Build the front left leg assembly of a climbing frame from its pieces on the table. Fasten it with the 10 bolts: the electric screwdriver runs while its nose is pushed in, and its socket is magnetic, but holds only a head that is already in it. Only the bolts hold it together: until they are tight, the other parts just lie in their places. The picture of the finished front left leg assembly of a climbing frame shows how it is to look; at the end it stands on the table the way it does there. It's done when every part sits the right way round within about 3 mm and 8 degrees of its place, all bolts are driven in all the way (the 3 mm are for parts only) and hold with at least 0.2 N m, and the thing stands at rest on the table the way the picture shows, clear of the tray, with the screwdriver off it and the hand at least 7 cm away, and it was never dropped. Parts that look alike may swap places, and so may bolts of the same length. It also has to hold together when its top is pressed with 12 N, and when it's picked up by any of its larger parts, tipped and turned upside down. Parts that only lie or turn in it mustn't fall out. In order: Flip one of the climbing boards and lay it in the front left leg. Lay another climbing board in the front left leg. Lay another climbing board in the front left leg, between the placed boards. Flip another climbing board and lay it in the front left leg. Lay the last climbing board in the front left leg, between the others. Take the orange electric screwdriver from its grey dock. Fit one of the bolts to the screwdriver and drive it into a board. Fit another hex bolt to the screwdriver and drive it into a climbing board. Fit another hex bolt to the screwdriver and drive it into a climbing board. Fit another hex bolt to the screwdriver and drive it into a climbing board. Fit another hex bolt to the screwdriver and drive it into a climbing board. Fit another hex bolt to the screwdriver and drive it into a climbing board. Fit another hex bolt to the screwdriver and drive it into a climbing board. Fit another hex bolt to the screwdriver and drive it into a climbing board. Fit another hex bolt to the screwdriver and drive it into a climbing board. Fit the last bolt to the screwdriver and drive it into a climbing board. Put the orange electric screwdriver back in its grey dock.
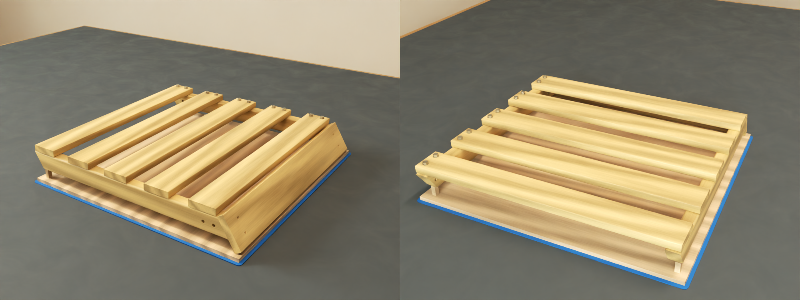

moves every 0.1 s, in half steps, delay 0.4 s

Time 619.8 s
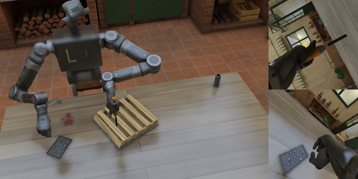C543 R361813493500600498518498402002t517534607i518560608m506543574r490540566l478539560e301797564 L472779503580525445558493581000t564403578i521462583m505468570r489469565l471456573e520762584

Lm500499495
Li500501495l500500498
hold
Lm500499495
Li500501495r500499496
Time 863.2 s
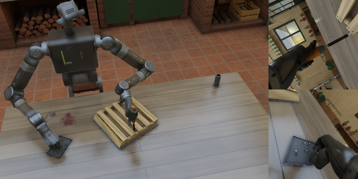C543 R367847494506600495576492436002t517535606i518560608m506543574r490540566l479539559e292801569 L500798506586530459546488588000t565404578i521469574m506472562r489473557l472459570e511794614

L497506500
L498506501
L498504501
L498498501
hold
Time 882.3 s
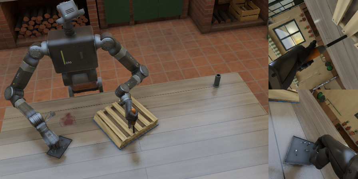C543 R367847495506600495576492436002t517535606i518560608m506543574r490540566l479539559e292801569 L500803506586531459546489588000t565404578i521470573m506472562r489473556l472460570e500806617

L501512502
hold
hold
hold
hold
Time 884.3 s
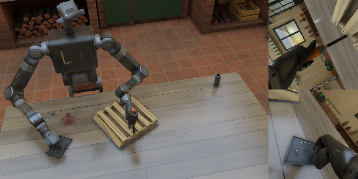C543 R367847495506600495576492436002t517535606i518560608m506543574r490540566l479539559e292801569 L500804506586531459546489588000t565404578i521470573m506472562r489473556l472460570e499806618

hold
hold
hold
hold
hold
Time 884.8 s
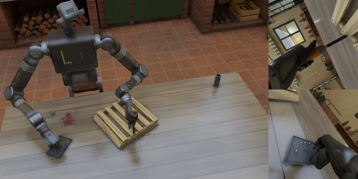C543 R367847495506600495576492436002t517535606i518560608m506543574r490540566l479539559e292801569 L500804506586531459546489588000t565404578i521470573m506472562r489473556l472460570e499806618

L501512502
hold
hold
hold
hold
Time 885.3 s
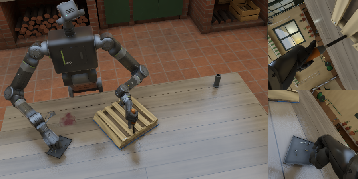C543 R367847495506600495576492436002t517535606i518560608m506543574r490540566l479539559e292801569 L500804506586531459546489588000t565404578i521470573m506472562r489473556l472460570e499806618

hold
hold
L502512499
hold
Lr500498496l500500498
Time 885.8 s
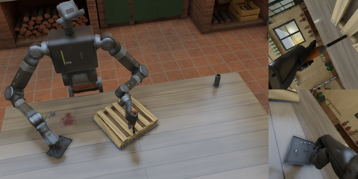C543 R367847495506600495576492436002t517535606i518560608m506543574r490540566l479539559e292801569 L500805506586531459546489588000t565404578i521470573m506472562r489473556l472460570e499806618

hold
hold
hold
hold
Le460532511
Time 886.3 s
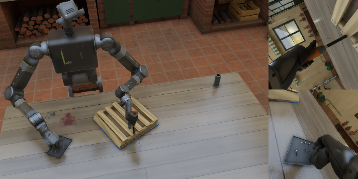C543 R367847495506600495576492436002t517535606i518560608m506543574r490540566l479539559e292801569 L500805506586531459546489588000t565404578i521470573m506472562r489473556l472460570e499807618

hold
hold
hold
hold
hold
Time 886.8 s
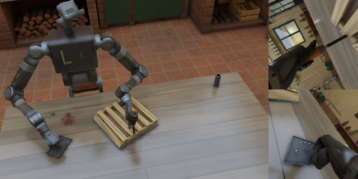C543 R367847495506600495576492436002t517535606i518560608m506543574r490540566l479539559e292801569 L500805506586531459546489588000t565404578i521470573m506472562r489473556l472460570e497808618

hold
hold
hold
hold
hold
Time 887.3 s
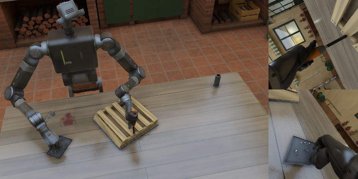C543 R367847495506600495576492436002t517535606i518560608m506543574r490540566l479539559e292801569 L500805506586531459546489588000t565404578i521470573m506472562r489473556l472460570e495810618

hold
hold
hold
hold
hold
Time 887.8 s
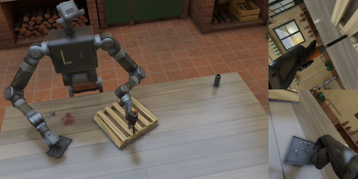C543 R367847495506600495576492436002t517535606i518560608m506543574r490540566l479539559e292801569 L500805506586531459546489588000t565404578i521470573m506472562r489473556l472460570e495810618

hold
hold
hold
hold
hold
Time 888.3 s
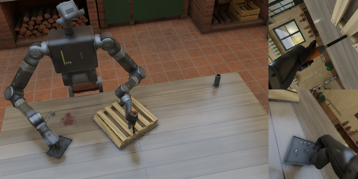C543 R367847495506600495576492436002t517535606i518560608m506543574r490540566l479539559e292801569 L500805506586531459546489588000t565404578i521470573m506472562r489473556l472460570e495810618

hold
hold
hold
hold
hold
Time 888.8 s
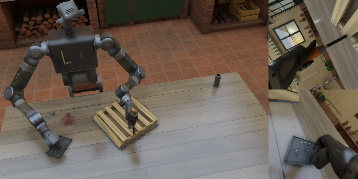C543 R367847495506600495576492436002t517535606i518560608m506543574r490540566l479539559e292801569 L500805506586531459546489588000t565404578i521470573m506472562r489473556l472460570e495810618

hold
hold
hold
hold
hold
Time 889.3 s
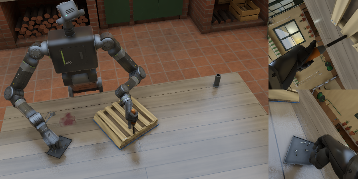C543 R367847495506600495576492436002t517535606i518560608m506543574r490540566l479539559e292801569 L500805506586531459546489588000t565404578i521470573m506472562r489473556l472460570e495810618

hold
hold
hold
hold
hold
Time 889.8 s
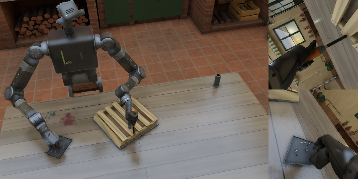C543 R367847495506600495576492436002t517535606i518560608m506543574r490540566l479539559e292801569 L500805506586531459546489588000t565404578i521470573m506472562r489473556l472460570e495810618

hold
hold
hold
hold
hold
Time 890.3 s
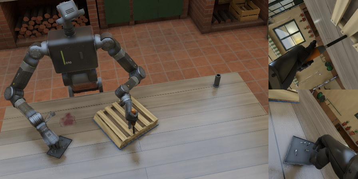C543 R367847495506600495576492436002t517535606i518560608m506543574r490540566l479539559e292801569 L500805506586531459546489588000t565404578i521470573m506472562r489473556l472460570e495810618

hold
hold
hold
hold
hold
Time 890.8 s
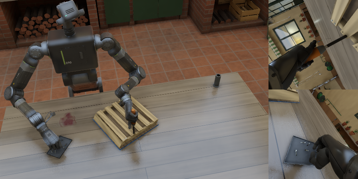C543 R367847495506600495576492436002t517535606i518560608m506543574r490540566l479539559e292801569 L500805506586531459546489588000t565404578i521470573m506472562r489473556l472460570e495810618

hold
hold
hold
hold
hold
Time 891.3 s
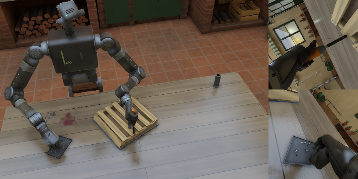C543 R367847495506600495576492436002t517535606i518560608m506543574r490540566l479539559e292801569 L500805506586531459546489588000t565404578i521470573m506472562r489473556l472460570e495810618

hold
hold
hold
hold
hold
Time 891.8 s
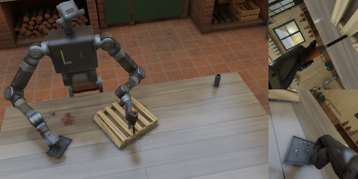C543 R367847495506600495576492436002t517535606i518560608m506543574r490540566l479539559e292801569 L500805506586531459546489588000t565404578i521470573m506472562r489473556l472460570e495810618

hold
hold
hold
hold
hold
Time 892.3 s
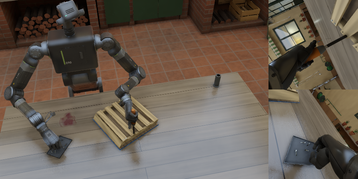C543 R367847495506600495576492436002t517535606i518560608m506543574r490540566l479539559e292801569 L500805506586531459546489588000t565404578i521470573m506472562r489473556l472460570e495810618

hold
hold
hold
hold
hold
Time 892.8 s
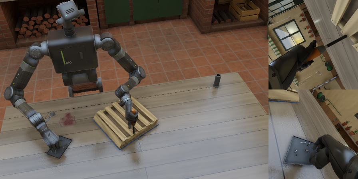C543 R367847495506600495576492436002t517535606i518560608m506543574r490540566l479539559e292801569 L500805506586531459546489588000t565404578i521470573m506472562r489473556l472460570e495810618

R503502500 L501510502
R505506503 L501506502
R508512509 L500502500
R511518514 L498496501
R511520514 L498490501
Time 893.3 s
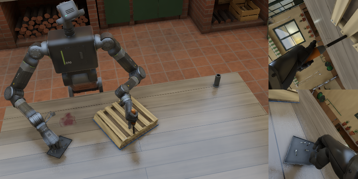C543 R367847495506600495576492436002t517535606i518560608m506543574r490540566l479539559e292801569 L500805506586531459546489588000t565404578i521470573m506472562r489473556l472460570e495810618

R508516509 L500486500
R503510503 L500476500
R501506502 L500464500
L498466501
R498500501 L500470500
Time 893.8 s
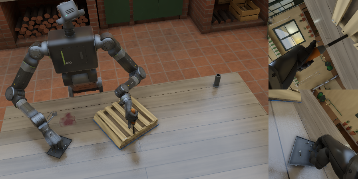C543 R369850497506600495576492436002t517535606i518560608m506543574r490540566l479539559e293803570 L500804506586531459546488588000t565404578i521470573m506472562r489473556l472460570e495810618

L500480500
hold
Rt500499501
hold
hold
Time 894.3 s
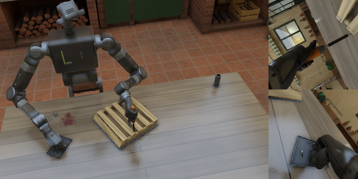C543 R370852497506600495576492436002t517535606i518560608m506543574r490540566l479539559e294804571 L500797506586530459546488588000t566404578i521470573m506472562r489473556l472460570e496808615

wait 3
R500502500t500498501
hold
hold
Rt500499501
Rt500502499i500497499m500500499
R498500501t501504498i501495498m500500497r500500497l500500498
Rt501506497i501494497
R500500500m500500497r500500497l501500497
Rt499498502i499503502m500500502r500500502l500500502
Rr500500502l500500502
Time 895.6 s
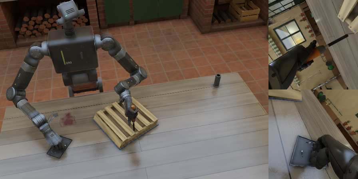C543 R369852497506600495576493436000t518535606i518558607m506543574r490540566l479539559e294804571 L500796506586530459546488588000t566404578i521470573m506472562r489473556l472460570e497808615

R498498501t499496503r500500502
Rm500500502r500500501l500500501
hold
Ri500501501
Rt500498501
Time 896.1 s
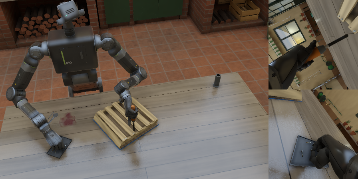C543 R369852497506600495576492436000t518538605i519557607m506543573r490540565l479539559e294804571 L500796506586530459546488588000t566404578i521470573m506472562r489473556l472460570e497808615

Rt500504500i500495500
hold
Ri501495500
Rt500503500i500496500
Rt500499500i500499500
Rt500502498i500498498m500500499r500500499l500500499
Rt501504497i501495497m500500497r500500497l500500497
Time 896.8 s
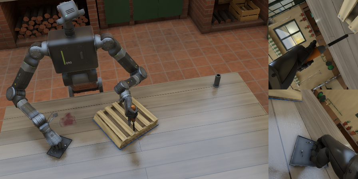C543 R369852497506600495576492436000t517540606i519554608m506543575r490540566l479539559e293803571 L500796506586530459546488588000t566404578i521470573m506472562r489473556l472460570e497808615

R500502500t501505497i501495497l501500497
Rm500500497r500500497
Rm500500497r500500497l501501498
Rt501503499i501497499m500500497l500500498
Rm500500497r500500497l500500498
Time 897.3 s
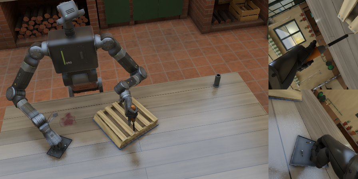C543 R369852497506600495576492436000t518540605i519553607m506543573r490540564l479539558e293803571 L500796506586530459546488588000t566404578i521470573m506472562r489473556l472460570e497808615

Rt500502499m500500497r500501498l500501498
Rm500501498l500501499
Rr499502500
Rt500503499
Rt500504498i500496498m500500499r500501499
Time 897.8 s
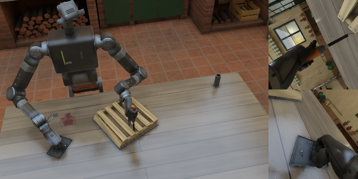C543 R369852497506600495576492436000t518540605i520553607m506543568r490540560l479539554e293804571 L500796506586530459546488588000t566404578i521470573m506472562r489473556l472460570e497808615

Rm500500498r500501498l500501499
Rt501505498i501495497l500501498
Rt501503499i501497498
Rl501500500
Rm500500501r500500501l500499501
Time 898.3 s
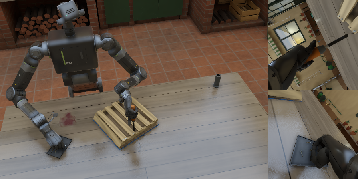C543 R369852497506600495576492436000t517540605i519553607m506544566r490542559l479540554e293804571 L500796506586530459546488588000t566404578i521470573m506472562r489473556l472460570e497808615

Ri500497499m500500502r500499501l500499502
Rr500499501 L498494501
R498496501 L496486501
R498492501r500500501 L488476497
R500486500502502499500 L464470490
R500480500501506494500t501504499i501496498 L438468486
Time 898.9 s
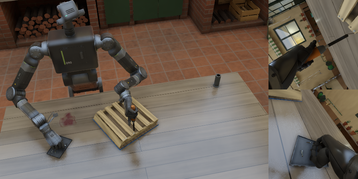C543 R369852497506600495576492436000t518540605i520553607m506544566r490542559l478540553e294804571 L500796506586530459546488588000t566404578i521470573m506472562r489473556l472460570e497808615

R497478500504518486500t501505498i501495497m500500499r500501499l500501499 L409476483500500503500
R494478502508530475500m500500498r500501498l500501498 L388484479498502504500
R494478502514542466500t500506497i500494496r500501497 L379494477498504507500
R494484502519548459500m500501498 L381500480498504510500
R496488501525546452500m500501498l500500499 L379504489497506512500
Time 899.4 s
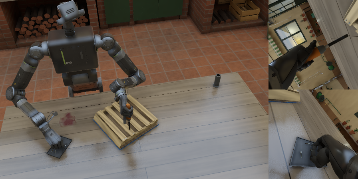C543 R369849498508600496574491433000t518540606i520553608m506544566r490542560l478540554e293803571 L491790504586530459546488588000t566404578i521470573m506472562r489473556l472460570e494809609

R496494501528538449500 L379506499494508515500
R496498501530530445500 L380508504492512519500e452508482
R496502501531526442500r500501499 L380514504490514526500e482496478
R497504500529520446500 L388516500488516530500e501488476
R500502500526516456500 L395524497488520536500e498496488
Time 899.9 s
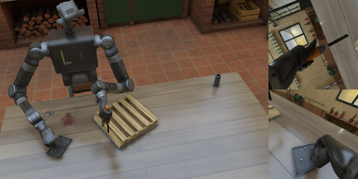C543 R367846498542591503539485409000t518540606i519553608m507545563r490543557l478541552e292807581 L460790499582535455550494586000t566404578i521470573m506472562r489473556l472460570e474815595

R500500500519510469500 L403538491485524542500
R501500502510504484500 L413556488483526547500
R501498502502502493500 L425574486482528551500
L433584487482528548500e498522561
R501498502500500500500 L442580488484522538500
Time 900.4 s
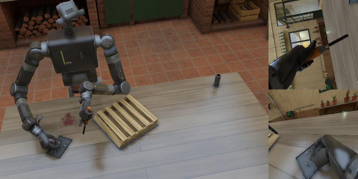C543 R367847499578561511516497401000t518540606i519553608m507545563r490543556l478541551e292809587 L430796499565548440560516578000t566404578i521470573m506472562r489473556l472460570e467815590

L450564492488516527500
L464544493494510515500
L481524495
R503498500 L493510498
L500504500501500502500
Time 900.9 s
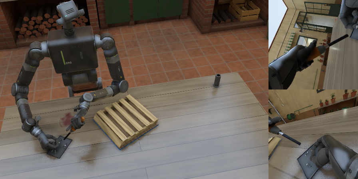C543 R367847499581557511515498401000t518540606i519553608m507545563r490543556l478541551e293810588 L410815494530555423562550560000t566404578i521470573m506472562r489473556l472460570e463821602

hold
hold
hold
hold
Le517494486
L501496502e539484469
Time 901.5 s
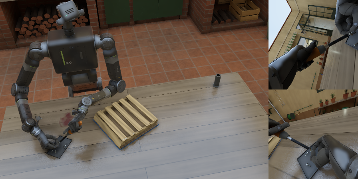C543 R367847499581557511515498401000t518540606i519553608m507545563r490543556l478541551e293810588 L405820493526555421562553558000t566404578i521470573m506472562r489473556l472460570e458822606

Le553476455
Le554470449
Le552466446
Le547462444
Le535470457
L503498500
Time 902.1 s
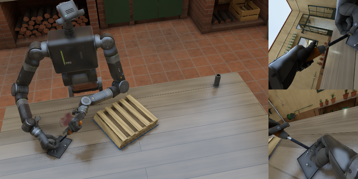C543 R367847499581557511515498401000t518540606i519553608m507545563r490543556l478541551e293810588 L405820494526555421562554557000t566404578i521470573m506472562r489473556l472460570e465820600

hold
hold
hold
hold
hold
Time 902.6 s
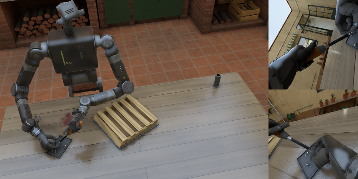C543 R367847499581557511515499401000t518540606i519553608m507545563r490543556l478541551e293810588 L405820493526555421562553558000t566404578i521470573m506472562r489473556l472460570e474813589

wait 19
L501498502
L500500503
L497502503
L497502503
hold
hold
hold
hold
hold
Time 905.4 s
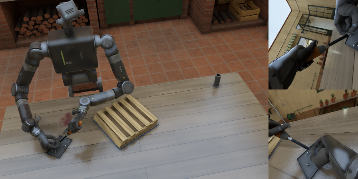C543 R367847499581557511515498401000t518540606i519553608m507545563r490543556l478541551e293810588 L405821494526555421562553558000t566404578i521470573m506472562r489473556l472460570e473813590

hold
Rt501505497
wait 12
L501498502
L498500501
L496502501
hold
L500500503
hold
L503498500
L502498499
L502498496
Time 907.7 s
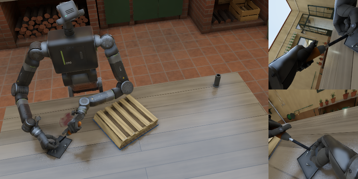C543 R367847499581557511515498401000t518540606i519553608m507545563r490543556l478541551e293810588 L404822494526555421562553558000t566404578i521470573m506472562r489473556l472460570e473813590

L499496498
L498494501
L498496504
L501498504
L501500504
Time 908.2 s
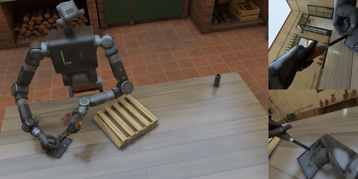C543 R367847499581557511515498401000t518540606i519553608m507545563r490543556l478541551e293810588 L404822493526555421562553558000t566404578i521470573m506472562r489473556l472460570e473813590

L503500503
L503500500
L503500497
L503498497
L502496499
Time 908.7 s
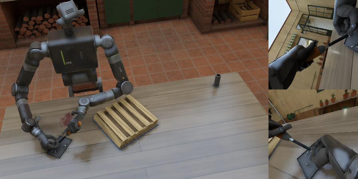C543 R367847499581557511515499401000t518540606i519552608m507545563r490543556l478541551e293810588 L404822494526555421562553558000t566404578i521470573m506472562r489473556l472460570e472813590

L500496500
L500498503
hold
L503498503
hold
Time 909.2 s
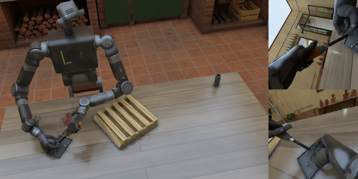C543 R367847499581557511515498401000t518540606i519553608m507545563r490543556l478541551e293810588 L404822493526555421562553557000t566404578i521470573m506472562r489473556l472460570e472813590

hold
hold
hold
hold
hold
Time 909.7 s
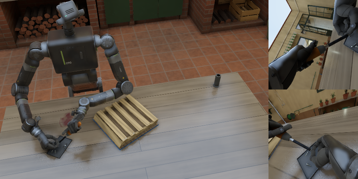C543 R367847499581557511515498401000t518540606i519552608m507545563r490543556l478541551e293810588 L404822493526555421562553558000t566404578i521470573m506472562r489473556l472460570e472813590

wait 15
L500500500
L499498498494506499500
L497494497486514498500
L496492495480520498500
L495492497480522498500
L495492497480520498500
L493492498479520496500
L494492499479520496500
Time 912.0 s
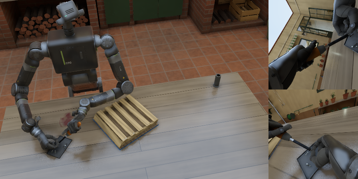C543 R367847499581557511515499401000t518540606i519553608m507545563r490543556l478541551e293810588 L403821493523551417565555552000t566404578i521470573m506472562r489473556l472460570e474813590

L496492498482520497500
L500496500496506501500
L506502501511488504500
L507506505522478505500
L507506505524476504500
